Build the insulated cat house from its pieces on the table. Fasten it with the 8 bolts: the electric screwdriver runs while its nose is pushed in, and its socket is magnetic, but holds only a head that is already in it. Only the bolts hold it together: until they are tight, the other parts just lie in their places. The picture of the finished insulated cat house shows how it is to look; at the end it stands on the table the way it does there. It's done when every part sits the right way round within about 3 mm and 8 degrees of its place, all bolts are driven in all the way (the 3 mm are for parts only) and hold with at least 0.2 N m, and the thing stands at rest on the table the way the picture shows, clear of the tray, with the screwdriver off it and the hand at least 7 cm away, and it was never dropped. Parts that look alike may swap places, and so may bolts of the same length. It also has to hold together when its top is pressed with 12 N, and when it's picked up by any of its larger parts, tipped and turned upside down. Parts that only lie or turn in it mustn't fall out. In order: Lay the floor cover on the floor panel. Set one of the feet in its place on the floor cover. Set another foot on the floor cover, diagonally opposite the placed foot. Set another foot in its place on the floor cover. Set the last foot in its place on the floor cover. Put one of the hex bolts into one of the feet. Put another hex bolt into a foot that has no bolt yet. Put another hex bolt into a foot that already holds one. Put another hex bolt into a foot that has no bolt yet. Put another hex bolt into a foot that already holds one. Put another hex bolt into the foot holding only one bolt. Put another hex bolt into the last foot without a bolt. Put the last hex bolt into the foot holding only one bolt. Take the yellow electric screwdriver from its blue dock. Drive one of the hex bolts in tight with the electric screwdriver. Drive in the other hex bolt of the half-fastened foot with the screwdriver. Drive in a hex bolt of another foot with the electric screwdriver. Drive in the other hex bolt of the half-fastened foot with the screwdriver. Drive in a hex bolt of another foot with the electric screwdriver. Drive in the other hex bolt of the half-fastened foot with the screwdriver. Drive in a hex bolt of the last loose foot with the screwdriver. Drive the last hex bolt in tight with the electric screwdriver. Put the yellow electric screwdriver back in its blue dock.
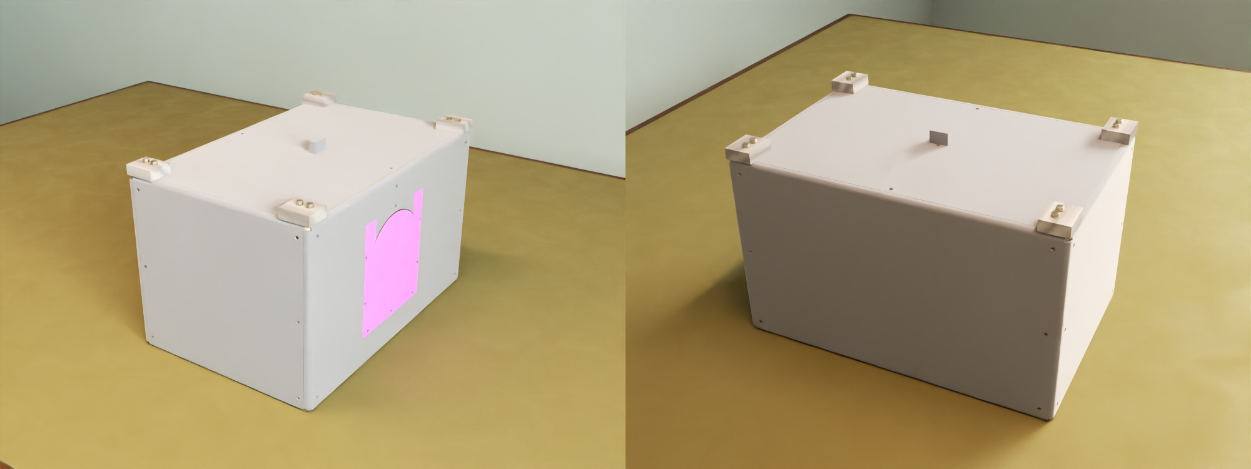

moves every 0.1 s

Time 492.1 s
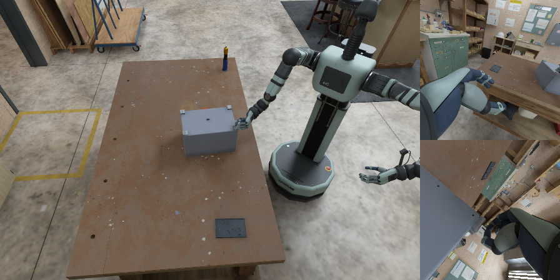C548 R538758507403524494507503400000t515534591i516544591m505536558r492535552e607676548 L678742417439550561570498572046t513491605i520432605m505432605r491466555e751690463

hold
hold
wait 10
Rt499501499
hold
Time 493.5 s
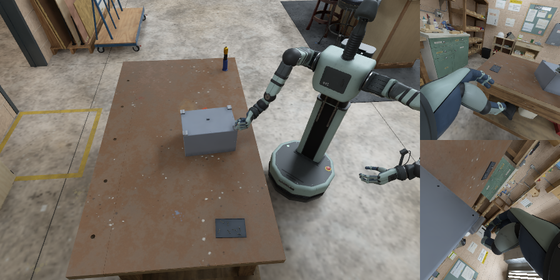C548 R538758507403524494507503400000t515534591i516544591m505536558r492535552e607676548 L678742417439550561570498572046t513491605i520432605m505432605r491466555e751690463

hold
hold
hold
hold
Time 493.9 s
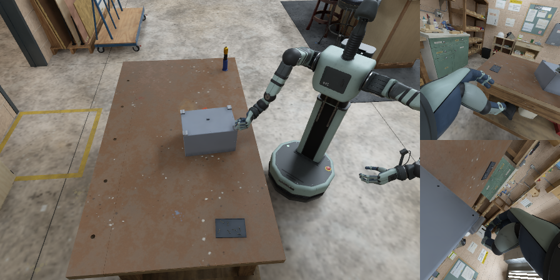C548 R538758507403524494507503400000t514534590i516544592m505536558r492535552e607676548 L678742417439550561570498572046t513491605i520432605m505432605r491466555e751690463

hold
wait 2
Rt501501499
hold
hold
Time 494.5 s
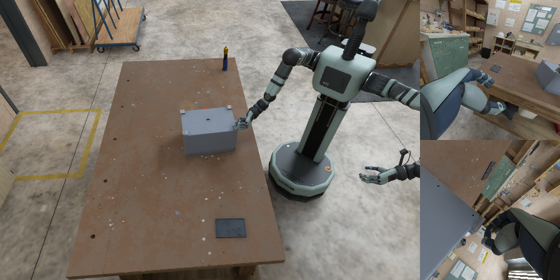C548 R538758507403524494507503400000t515534590i516544592m505536558r492535552e607676548 L678742417439550561570498572046t513491605i520432605m505432605r491466555e751690463

hold
hold
hold
Ri500498499
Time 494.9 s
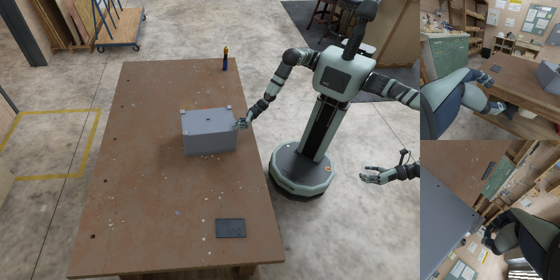C548 R538758507403524494507503400000t515534590i516544592m505536558r492535552e607676548 L678742417439550561570498572046t513491605i520432605m505432605r491466555e751690463

hold
hold
hold
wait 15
Rt500501500
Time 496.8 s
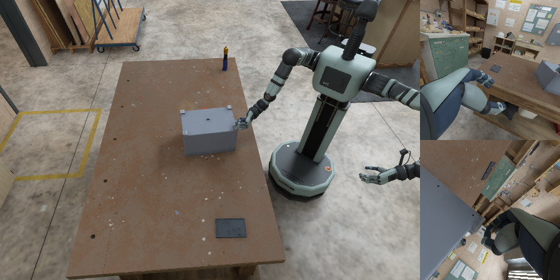C548 R538758507403524494507503400000t515533590i516544591m505536558r492535552e607676548 L678742417439550561570498572046t513491605i520432605m505432605r491466555e751690463

hold
hold
hold
hold
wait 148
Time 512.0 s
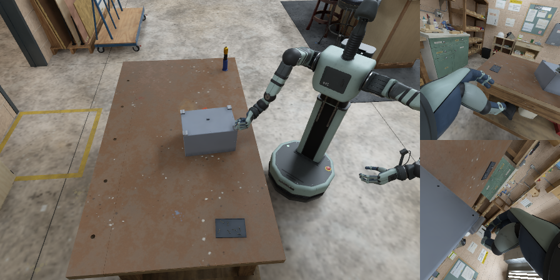C548 R538758507403524494507503400000t515533590i516544591m505536558r492535552e607676548 L678742417439550561570498572046t513491605i520432605m505432605r491466555e751690463

Rt499502499
hold
hold
Rt500501500
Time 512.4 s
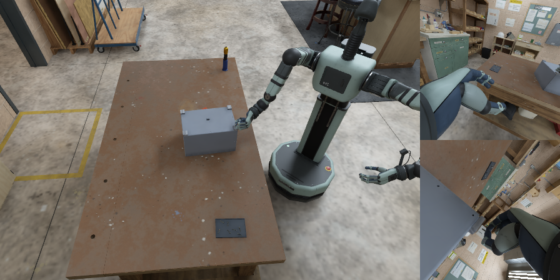C548 R538758507403524494507503400000t514534590i516544592m505536558r492535552e607676548 L678742417439550561570498572046t513491605i520432605m505432605r491466555e751690463

hold
hold
hold
Rt500502499
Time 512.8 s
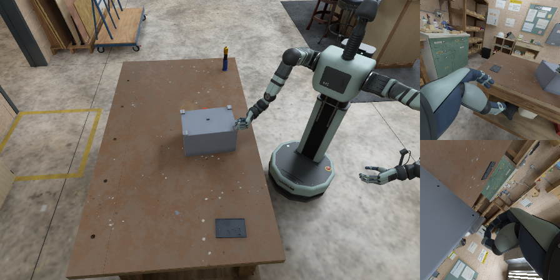C548 R538758507403524494507503400000t514533591i516544591m505536558r492535552e607676548 L678742417439550561570498572046t513491605i520432605m505432605r491466555e751690463

hold
hold
hold
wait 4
Rt501502499
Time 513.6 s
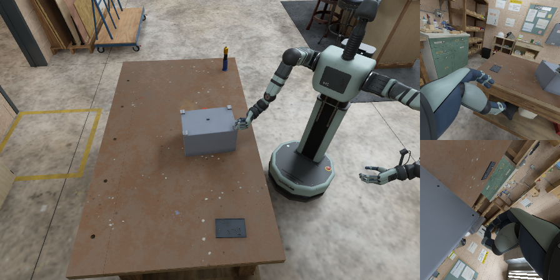C548 R538758507403524494507503400000t514533591i516544591m505536558r492535552e607676548 L678742417439550561570498572046t513491605i520432605m505432605r491466555e751690463

hold
hold
hold
hold
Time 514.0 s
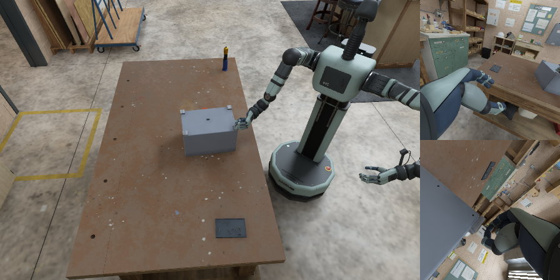C548 R538758507403524494507503400000t514533591i516544591m505536558r492535552e607676548 L678742417439550561570498572046t513491605i520432605m505432605r491466555e751690463

hold
hold
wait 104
Ri500499500
hold
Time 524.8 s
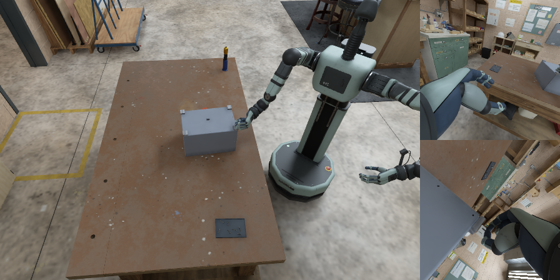C548 R538758507403524494507503400000t514533591i516544592m505536558r492535552e607676548 L678742417439550561570498572046t513491605i520432605m505432605r491466555e751690463

hold
hold
Ri500498499
hold
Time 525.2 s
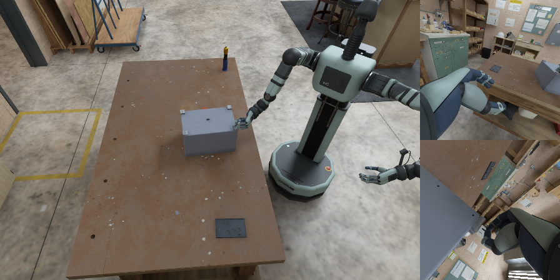C548 R538758507403524494507503400000t514534591i516544592m505536558r492535552e607676548 L678742417439550561570498572046t513491605i520432605m505432605r491466555e751690463

hold
hold
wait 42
Ri501498498
hold
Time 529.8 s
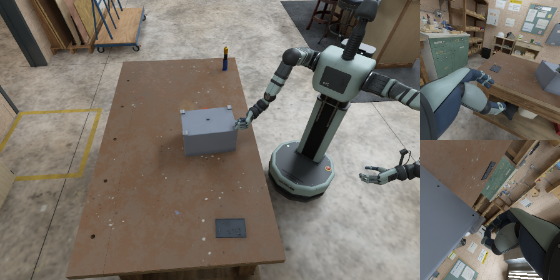C548 R538758507403524494507503400000t515534591i516544592m505536558r492535552e607676548 L678742417439550561570498572046t513491605i520432605m505432605r491466555e751690463

hold
hold
hold
hold
Ri500498499
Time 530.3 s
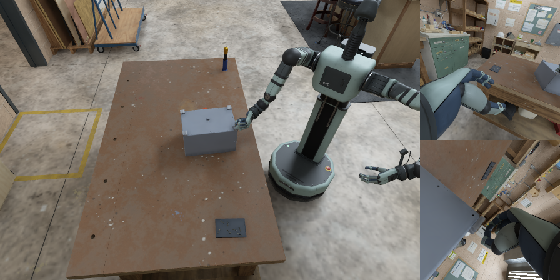C548 R538758507403524494507503400000t515534590i516544591m505536558r492535552e607676548 L678742417439550561570498572046t513491605i520432605m505432605r491466555e751690463

hold
hold
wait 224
R500500501
hold
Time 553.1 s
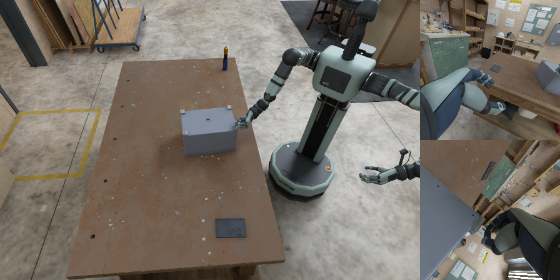C548 R538758507403524494507503400000t515534590i516544591m505536558r492535552e607677548 L678742417439550561570498572046t513491605i520432605m505432605r491466555e751690463

R501501501
hold
hold
R500500501
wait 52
R500500502 L500500502
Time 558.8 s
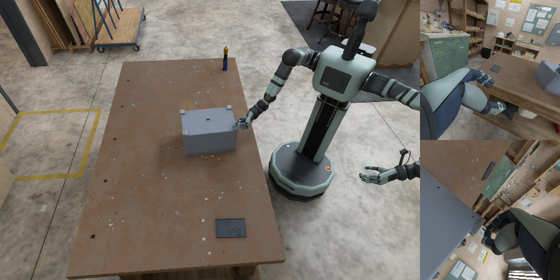C548 R538758506403524494507503400000t515534590i516544591m505536558r492535552e607677547 L678742417439550561570498572046t513491605i520432605m505432605r491466555e751690463

R500503502 L500502502
R500506501 L500504502
R500504501 L500503502
L500501502
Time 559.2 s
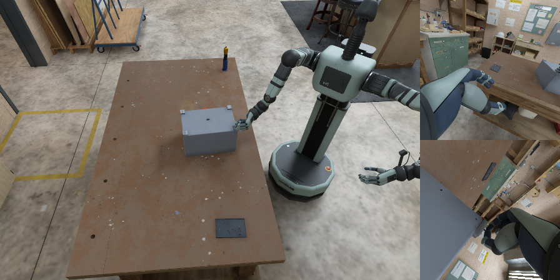C548 R538760506403524494507502400000t515534590i516544591m505536558r492535552e606678547 L678744417439550561570498572046t513491605i520432605m505432605r491466555e751691463

hold
hold
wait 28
R500500501 L500499502
R500501501 L500500502
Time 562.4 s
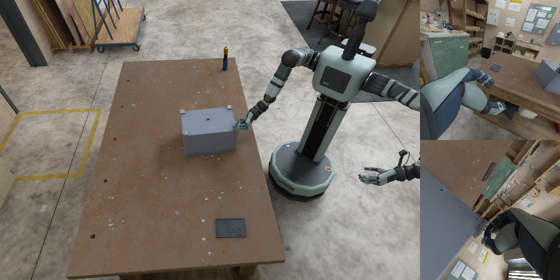C548 R538760506403524494507503400000t515534590i516544591m505536558r492535552e606678547 L678744417439550561570498572046t513491605i520432605m505432605r491466555e751691463

R500502502 L500501502
hold
hold
hold
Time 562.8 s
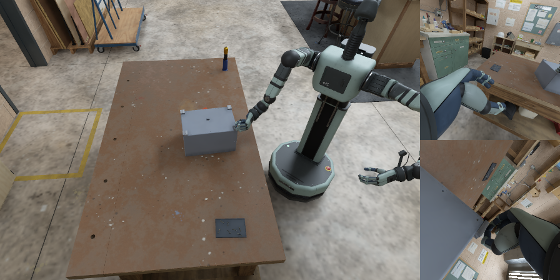C548 R538761506403524494507503400000t515534590i516544591m505536558r492535552e606679547 L678745417439550561570498572046t513491605i520432605m505432605r491466555e751691463

hold
hold
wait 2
Rt500501500i500499500
Rt500501500i500499500
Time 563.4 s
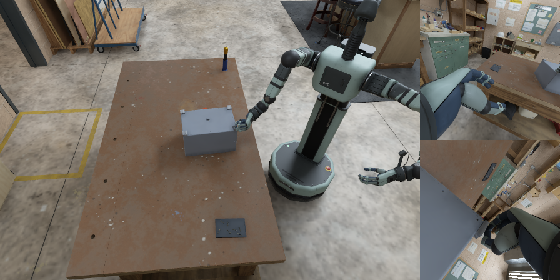C548 R538761506403524494507503400000t515534591i516544592m505536558r492535552e606679547 L678745417439550561570498572046t513491605i520432605m505432605r491466555e751691463

Rt500499500i500501500
hold
Rt500498500i500502500
Rt500496500i499505500m500500502r500500501
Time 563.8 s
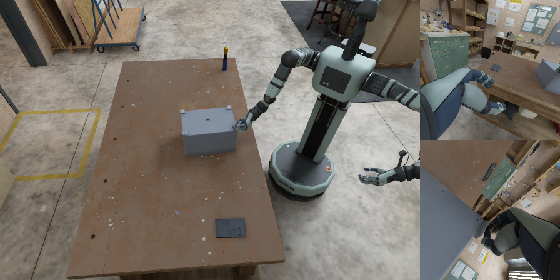C548 R538761506403524494507503400000t515532591i516546592m505536558r492535552e606679547 L678745417439550561570498572046t513491605i520432605m505432605r491466555e751691463

Rt500494500i499507500m500500503r500499503
Rm500500503
Rm500500502
Rm500500502r500500501
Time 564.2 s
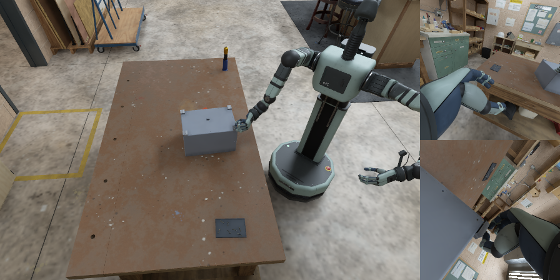C548 R538761506403524494507503400004t515527591i515552592m505536561r492534554e606679547 L678745417439550561570498572046t513491605i520432605m505432605r491466555e751691463

Rt500499500r500500501
hold
hold
hold
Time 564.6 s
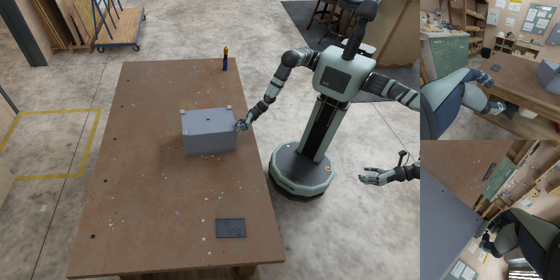C548 R538761506403524494507503400005t514526591i515552592m505536562r492534555e606679547 L678745417439550561570498572046t513491605i520432605m505432605r491466555e751691463

R501499501
R503499501
R505498502
R507496502
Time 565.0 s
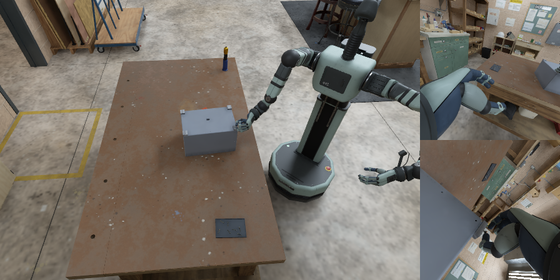C548 R540760507403524494507503400005t514526591i515552592m505536562r492534555e606678547 L678745417439550561570498572046t513491605i520432605m505432605r491466555e751691463

R509493502
R510490502
R510490502
hold
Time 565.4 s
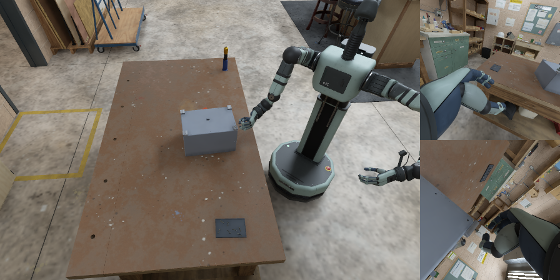C548 R544757507403524494507503400005t514526591i515552592m505536562r492534555e607675549 L678745417439550561570498572046t513491605i520432605m505432605r491466555e751691463

hold
hold
R500499502
R500499502
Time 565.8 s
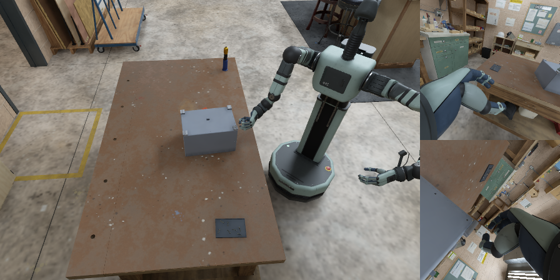C548 R544757507403524494507503400005t514526591i515552592m505536562r492534555e608674549 L678745417439550561570498572046t513491605i520432605m505432605r491466555e751691463

hold
hold
hold
hold
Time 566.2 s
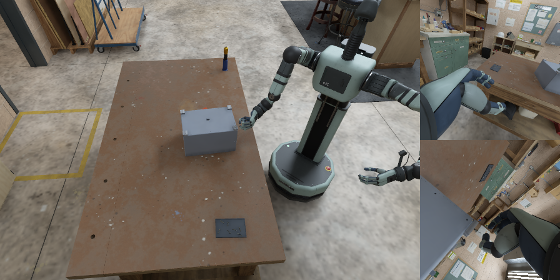C548 R544757507403524494507503400005t514526591i515552592m505536562r492534555e608674549 L678745417439550561570498572046t513491605i520432605m505432605r491466555e751691463

hold
hold
hold
hold
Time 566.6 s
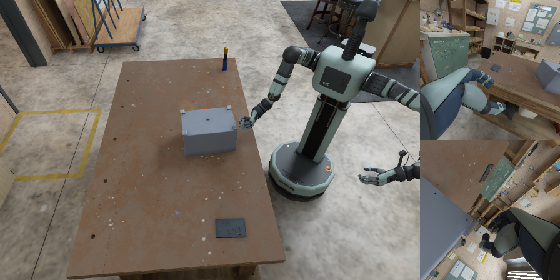C548 R544757507403524494507503400005t514526591i515552592m505536562r492534555e608674549 L678745417439550561570498572046t513491605i520432605m505432605r491466555e751691463

hold
hold
hold
hold
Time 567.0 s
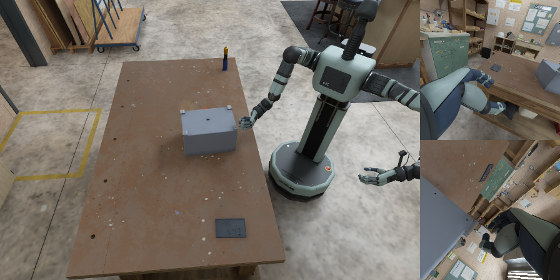C548 R544757507403524494507503400005t514526591i515552592m505536562r492534555e608674549 L678745417439550561570498572046t513491605i520432605m505432605r491466555e751691463

hold
hold
hold
hold
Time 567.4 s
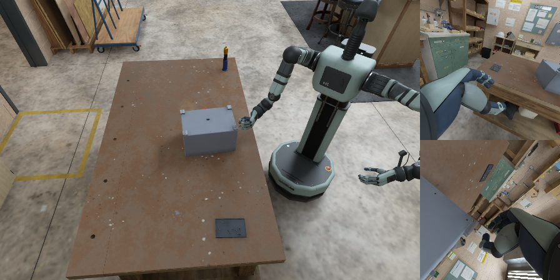C548 R544757507403524494507503400005t514526591i515552592m505536562r492534555e608674549 L678745417439550561570498572046t513491605i520432605m505432605r491466555e751691463

hold
hold
hold
hold
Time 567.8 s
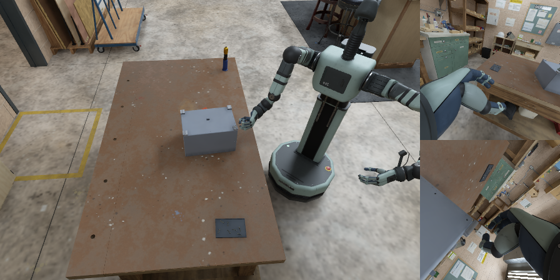C548 R544757507403524494507503400005t514526591i515552592m505536562r492534555e608674549 L678745417439550561570498572046t513491605i520432605m505432605r491466555e751691463

hold
hold
hold
hold
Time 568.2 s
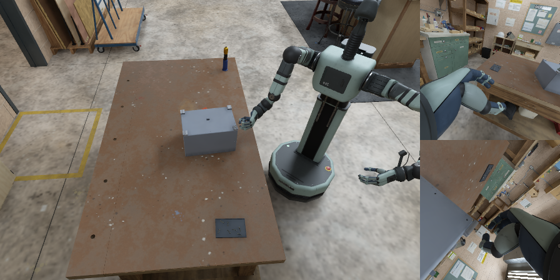C548 R544757507403524494507503400005t514526591i515552592m505536562r492534555e608674549 L678745417439550561570498572046t513491605i520432605m505432605r491466555e751691463

hold
hold
hold
hold
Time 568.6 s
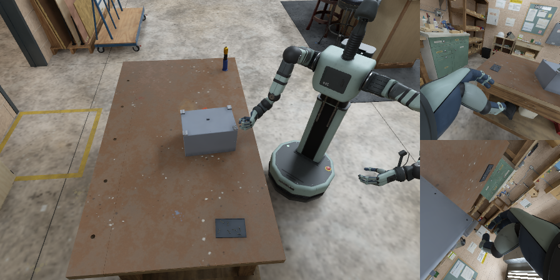C548 R544757507403524494507503400005t514526591i515552592m505536562r492534555e608674549 L678745417439550561570498572046t513491605i520432605m505432605r491466555e751691463

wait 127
Lt500501500i500497501m500502499
Lt500506500i498491501m499514493
Lt500514500i495485500m499527478
Lt500518499i495484498m500528464
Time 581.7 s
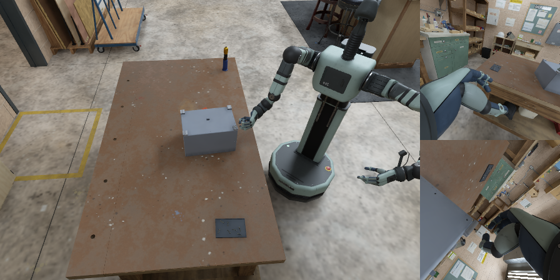C548 R544757507403524494507503400005t514526591i515552592m505536562r492534555e608674549 L678745417439550561570498572051t512500606i517420606m505452592r491466555e751691463

Lt500514498i495488497m500518469
Li498494498m500505480
Lt500503499i498497499m501501492
Li499499500m501500495
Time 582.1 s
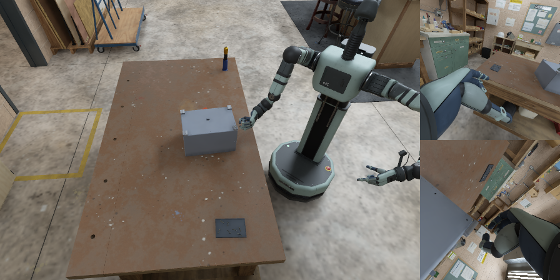C548 R544757507403524494507503400005t514526591i515552592m505536562r492534555e608674549 L678745417439550561570498572061t512510603i514411604m505463565r491466555e751691463

hold
hold
hold
R500498501
R501494502
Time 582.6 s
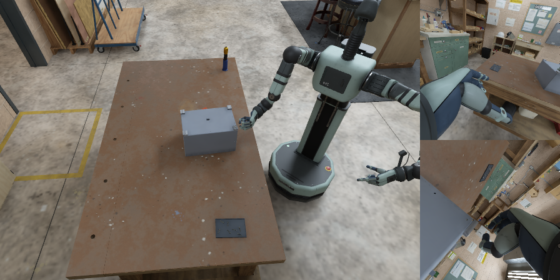C548 R544756507403524494507503400005t514526591i515552592m505536562r492534555e608674549 L678745417439550561570498572061t512510603i513411604m506463562r491466555e751691463

R501488502
R500480502
R500474501
R500467501
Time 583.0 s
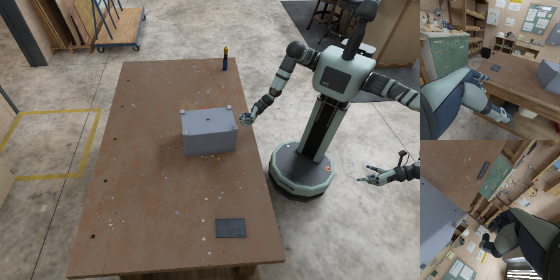C548 R544747507403524494507502400005t514526591i515552592m505536562r492534555e611668550 L678745417439550561570498572061t512510603i513411604m506463562r491466555e751691463

R500464502
R499467502e513479513
R499473502
R499482502
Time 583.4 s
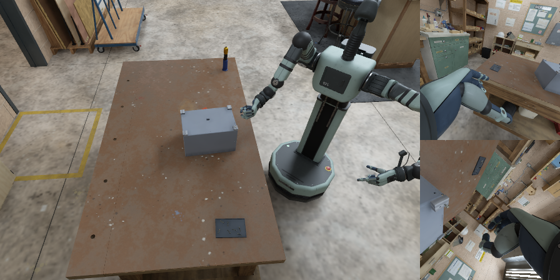C548 R544735507403524494507502400005t514526591i515552592m505536562r492534555e617659555 L678745417439550561570498572061t512510603i513411604m506463562r491466555e751692463

R499488501
hold
R500497501
hold
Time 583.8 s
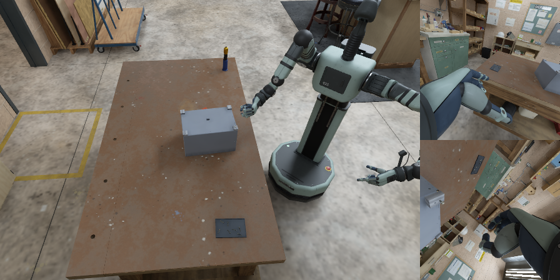C548 R544733507403524494507503400005t514526591i515552592m505536562r492534555e619657556 L678745417439550561570498572061t512510603i513411604m506463562r491466555e751692463

hold
R500500502
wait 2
R499501503499501499500
R496504506497502496500e497503499
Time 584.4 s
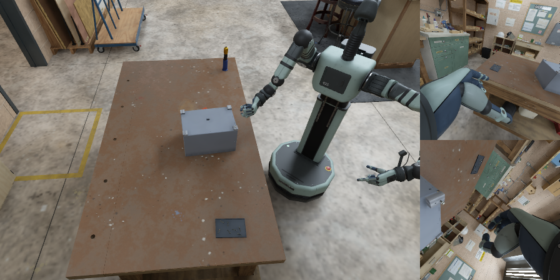C548 R543733507403525495506502400005t514526591i515552592m505536562r492534555e618657557 L678745417439550561570498572061t512510603i513411604m506463562r491466555e751692463

R491508512493504491500e495504499
R485512518488507485500e492506499
R481516524484510480500e488507500
R478520529480512475500e486509500
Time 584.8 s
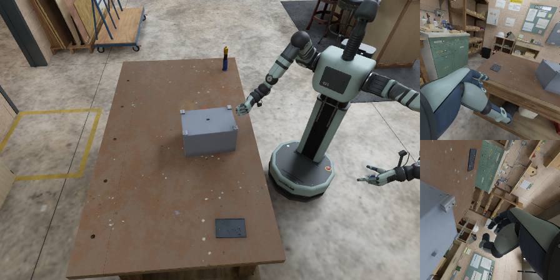C548 R537740515412547499493483402005t514526591i515552592m505536562r492534555e615659557 L678745417439550561570498572061t512510603i513411604m506463562r491466555e751692463

R477520534476514472500e484511500
R478518538474516471500e483512501
R478514542471518469500e482512502
R480510543470520469500e482513503
